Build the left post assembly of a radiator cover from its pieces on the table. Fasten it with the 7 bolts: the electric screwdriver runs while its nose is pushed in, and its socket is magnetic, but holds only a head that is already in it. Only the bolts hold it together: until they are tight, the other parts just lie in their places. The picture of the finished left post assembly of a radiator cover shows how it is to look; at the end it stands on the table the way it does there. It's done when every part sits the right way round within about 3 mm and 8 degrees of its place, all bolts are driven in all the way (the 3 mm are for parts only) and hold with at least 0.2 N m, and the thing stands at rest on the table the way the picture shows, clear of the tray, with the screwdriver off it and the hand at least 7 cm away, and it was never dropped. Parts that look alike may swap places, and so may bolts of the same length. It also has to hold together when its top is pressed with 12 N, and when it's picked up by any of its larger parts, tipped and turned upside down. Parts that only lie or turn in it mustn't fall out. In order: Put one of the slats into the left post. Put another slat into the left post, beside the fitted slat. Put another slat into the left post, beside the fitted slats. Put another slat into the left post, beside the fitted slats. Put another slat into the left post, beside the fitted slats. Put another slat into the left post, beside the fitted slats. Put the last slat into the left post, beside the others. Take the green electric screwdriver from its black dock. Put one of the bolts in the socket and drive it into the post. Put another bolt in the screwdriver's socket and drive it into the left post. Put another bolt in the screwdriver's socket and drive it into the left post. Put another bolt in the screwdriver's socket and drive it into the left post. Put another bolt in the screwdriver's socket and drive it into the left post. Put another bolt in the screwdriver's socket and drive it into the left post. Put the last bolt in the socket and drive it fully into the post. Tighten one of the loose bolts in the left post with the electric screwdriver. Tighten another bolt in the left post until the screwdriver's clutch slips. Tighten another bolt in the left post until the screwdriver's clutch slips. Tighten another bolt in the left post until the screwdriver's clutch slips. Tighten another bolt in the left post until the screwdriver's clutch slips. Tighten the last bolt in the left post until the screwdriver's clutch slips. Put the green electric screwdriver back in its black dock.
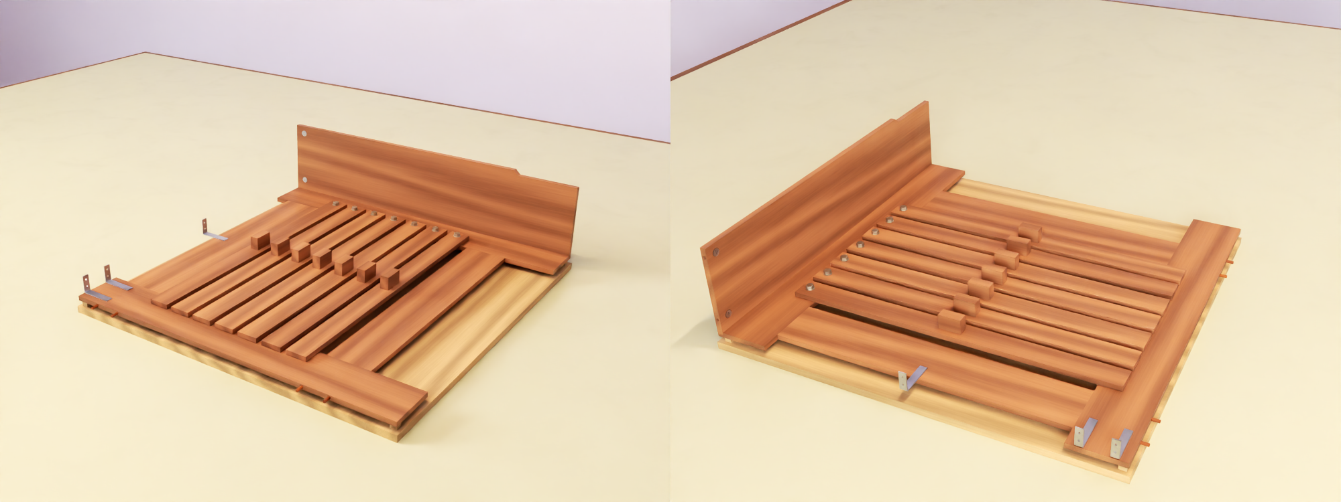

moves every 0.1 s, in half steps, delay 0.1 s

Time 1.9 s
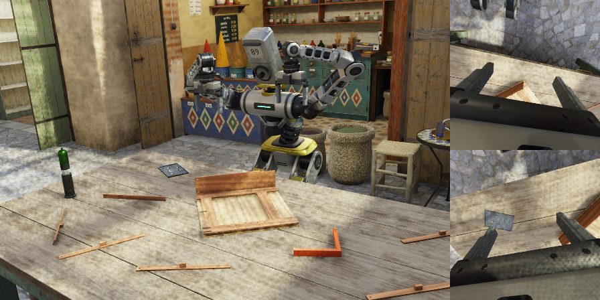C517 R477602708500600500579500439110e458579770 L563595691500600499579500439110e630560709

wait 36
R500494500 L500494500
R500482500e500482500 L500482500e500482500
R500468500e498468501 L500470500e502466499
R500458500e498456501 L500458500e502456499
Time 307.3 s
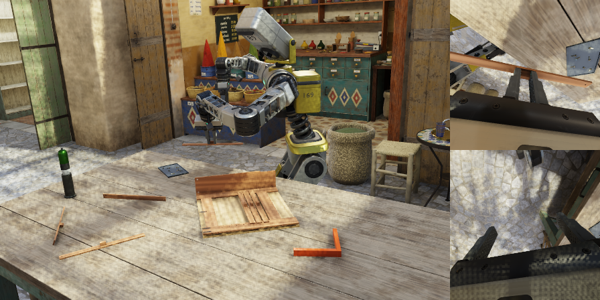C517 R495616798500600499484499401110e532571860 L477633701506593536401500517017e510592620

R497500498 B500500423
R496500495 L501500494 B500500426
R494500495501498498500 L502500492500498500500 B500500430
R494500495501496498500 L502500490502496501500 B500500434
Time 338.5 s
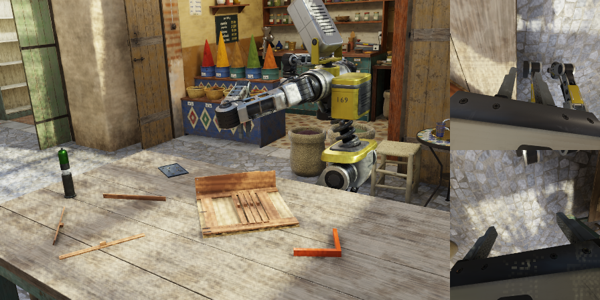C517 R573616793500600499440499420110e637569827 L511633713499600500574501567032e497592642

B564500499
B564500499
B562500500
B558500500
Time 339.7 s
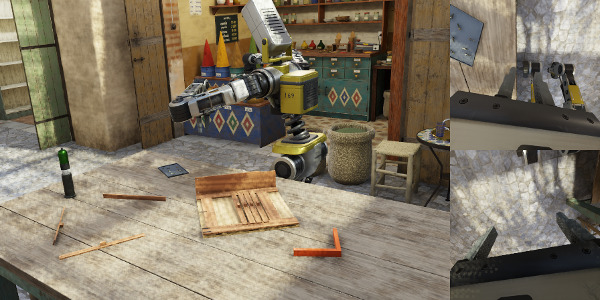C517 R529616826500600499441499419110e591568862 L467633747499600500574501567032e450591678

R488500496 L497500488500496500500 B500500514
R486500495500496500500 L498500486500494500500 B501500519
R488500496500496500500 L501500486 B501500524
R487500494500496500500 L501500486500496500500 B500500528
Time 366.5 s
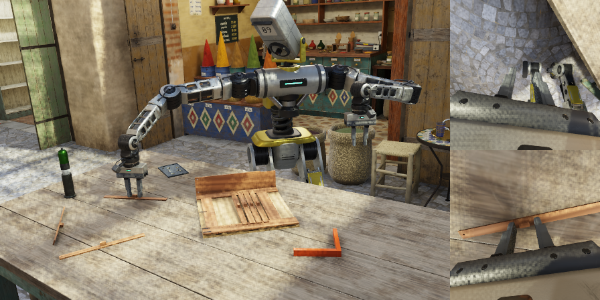C517 R402667642500600500403500523020e438581697 L625633661500600499400500504032e685592698

hold
hold
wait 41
R498482501
R498458501
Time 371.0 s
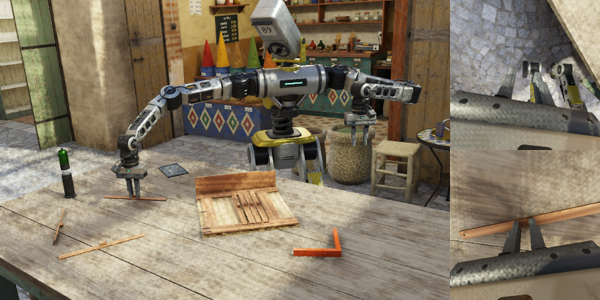C517 R402667641500600500403500524017e439582696 L625633661500600499400500504032e685592698

R508440494500498500500
R523436481500494500500
R543452461500484500500
R563476445500472500500
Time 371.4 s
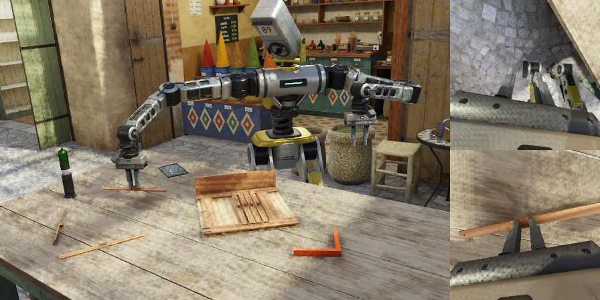C517 R404655640500600500402500522017e438578700 L625633661500600499400500504032e685592698

R573494431500466500500
R573500429500468500500
R574500430500470500500
R579500432500468500500e520506446
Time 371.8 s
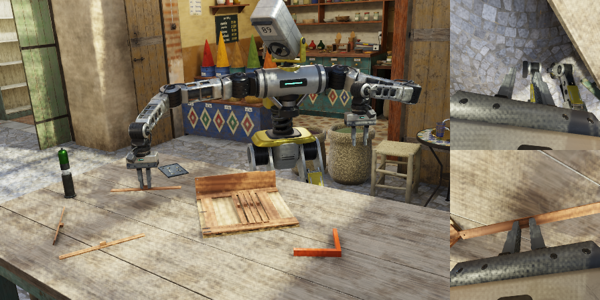C517 R419652626500600500400500499017e439580693 L625633661500600499400500504032e685592698

R584498438500468500500
R584498445500468500500
R585498452500462500500
R586496459500454500500
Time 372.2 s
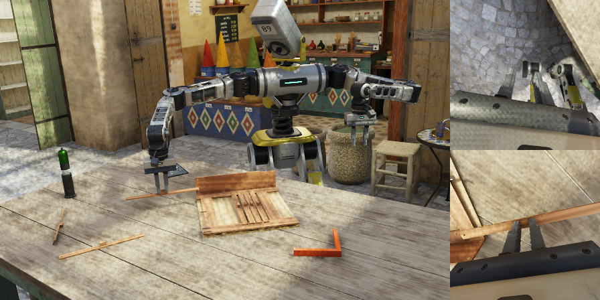C517 R437652612500600500403500475017e444582682 L625634661500600499400500504032e685591699

R587496464500444500500
R587498467499434498500e523498462
R588502471500430497500 Le499504498
R591506478500430500500
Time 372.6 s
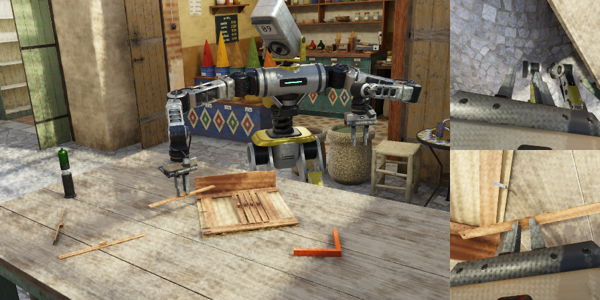C517 R458651603500600500427500432017e450583672 L625633661500600499400500504032e685591699

R592506486500432500500e523502471
R590502490500432500500
R587502492500430500500
R585504492500430500500
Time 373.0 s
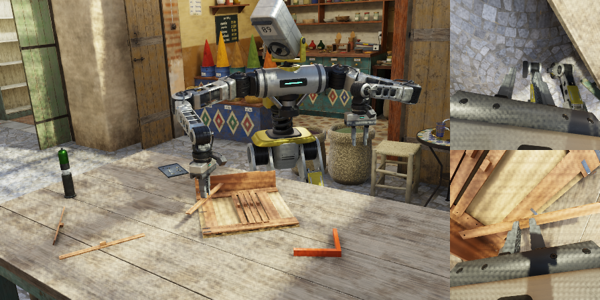C517 R476652600500600500465500406017e454583667 L625633661500600499400500504032e685592698

R576506494502442499500
R567508496502456499500
R544518497500474500500
R521530501
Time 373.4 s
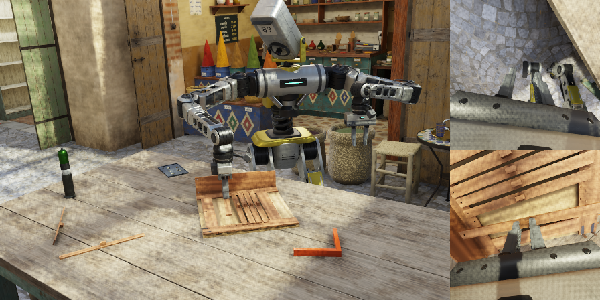C517 R493653599500600501510501400017e460585661 L625633661500600499400500504032e685592698

R506524501
hold
R500500500
hold
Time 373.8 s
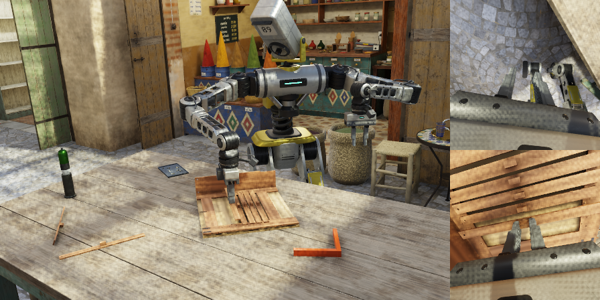C517 R496658598500600500514500401017e462587660 L625633661500600499400500504032e685592698

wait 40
R500506500
R499512498502500499500
R499516498
R502516499
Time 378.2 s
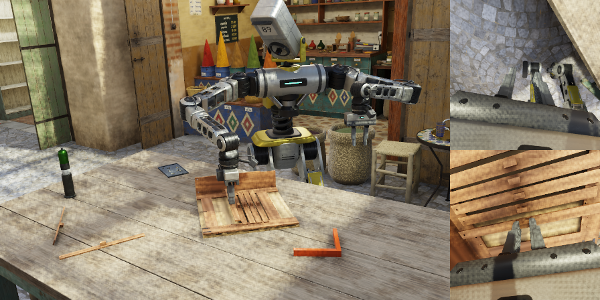C517 R496659598500600501513501401017e462587660 L625633661500600499400500504032e685592698

R502514499
R499512498
R500510500
R500508500
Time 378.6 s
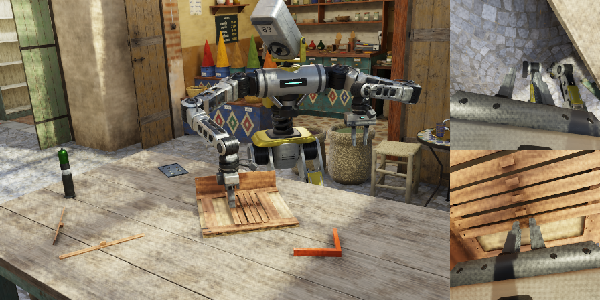C517 R496662598500600501513501401017e463589659 L625633661500600499400500504032e685592698

R498506501
R496504501
hold
R496504498
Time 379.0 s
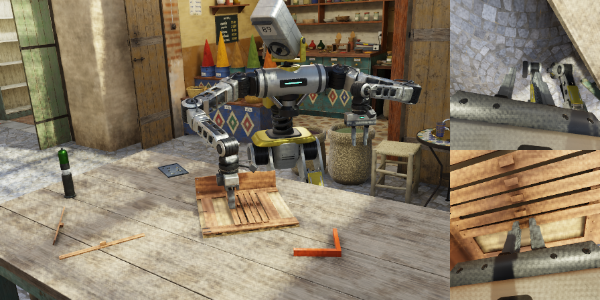C517 R496663598501600500514500401017e463589659 L625633661500600499400500504032e685592698

R497504497
R502504499
R503506500
R504506502
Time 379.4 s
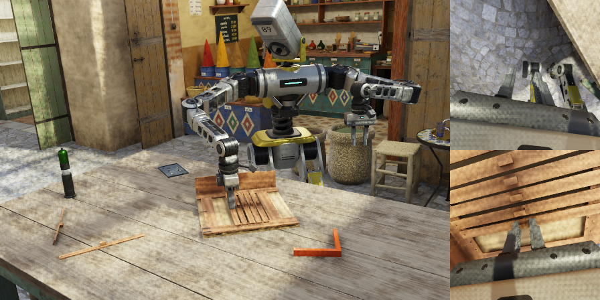C517 R496663598500600501513500401017e464589659 L625633661500600499400500504032e685592698

R504506505
R502506506
hold
R497506503
R496506501
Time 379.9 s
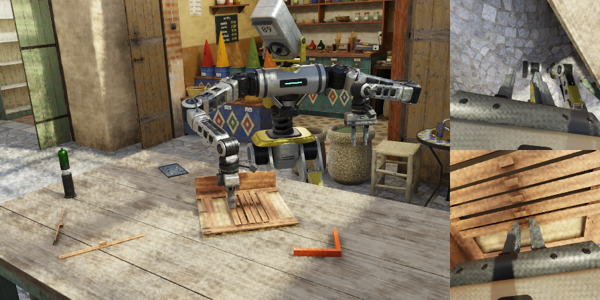C517 R496663598500600500513500401017e463589659 L625633661500600499400500504032e685592698

R496506498
R497506497
R499506496
R499506496501500502500
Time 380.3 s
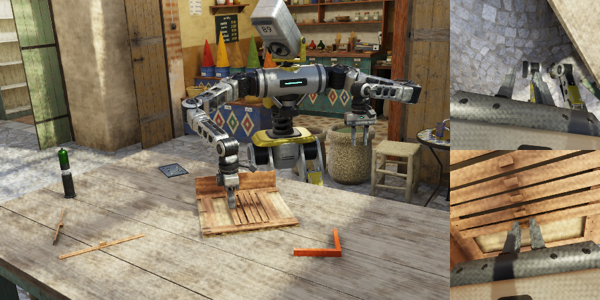C517 R496663598501600501513500401017e464589659 L625633661500600499400500504032e685592698

hold
hold
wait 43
R500502503
R500496503
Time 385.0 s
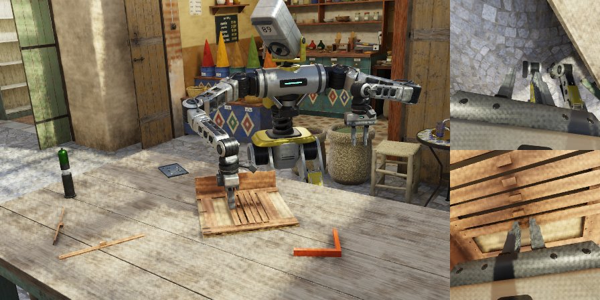C517 R496663597500600501513501401017e464589659 L625633661500600499400500504032e685592698

R500490503
R500486503
hold
hold
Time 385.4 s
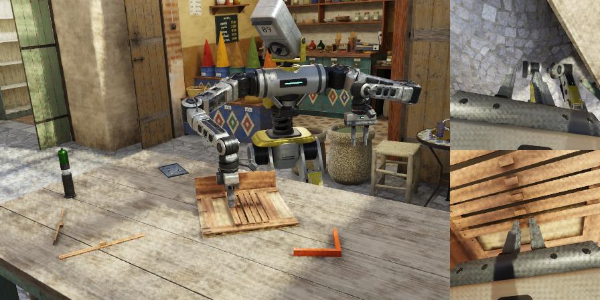C517 R496661598500600501513501401017e463588659 L625633661500600499400500504032e685592698

hold
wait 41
R501502502502500499500
R503504503505500496500
R501508502
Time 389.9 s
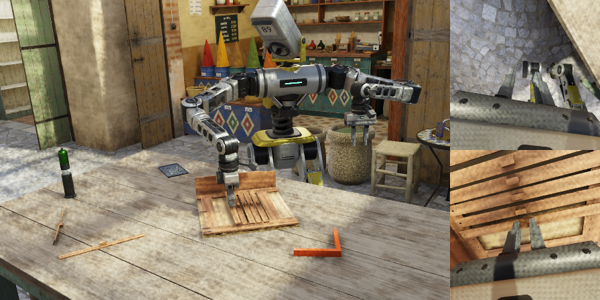C517 R496661598500600502513501401017e463588659 L625633661500600499400500504032e685592698

R501510502
R501510502
R500508500
R497506500
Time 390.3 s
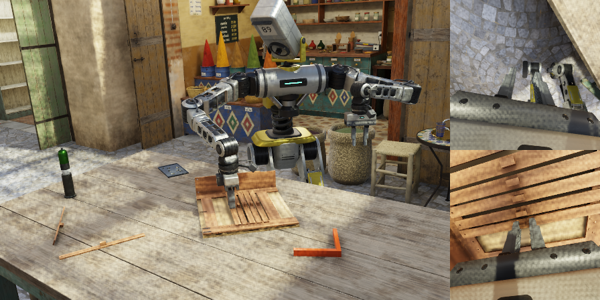C517 R496663598502600502513502401017e464589659 L625633661500600499400500504032e685592698

R496504501
R496502498
R498502494
R501502494
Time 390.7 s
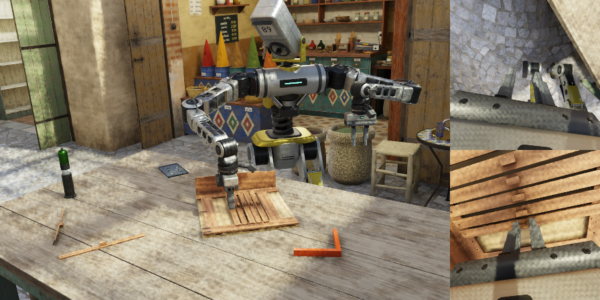C517 R496663598502600503514503401017e464589659 L625633661500600499400500504032e685592698

R503502495
R507502496
R509502498
R506502501
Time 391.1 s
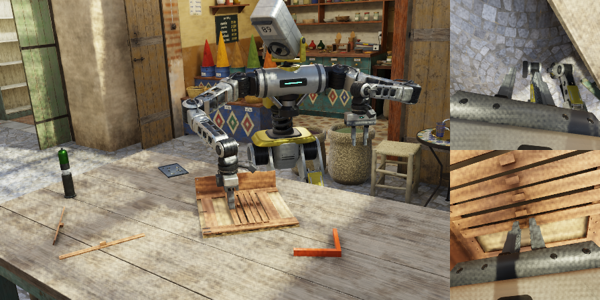C517 R496663598501600503513503401017e464589659 L625633661500600499400500504032e685592698

R501502502
R497502503
R496502501
R496502498
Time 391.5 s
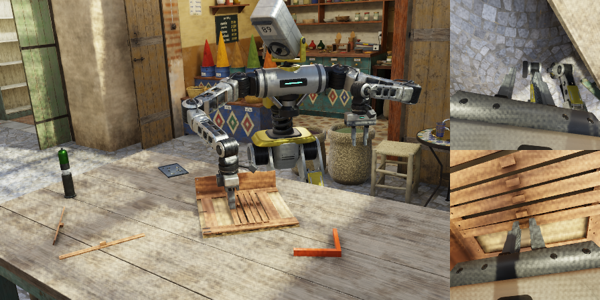C517 R496663599502600503513503401017e464589659 L625633661500600499400500504032e685592698

R499502496
R502502496
R502502493
hold
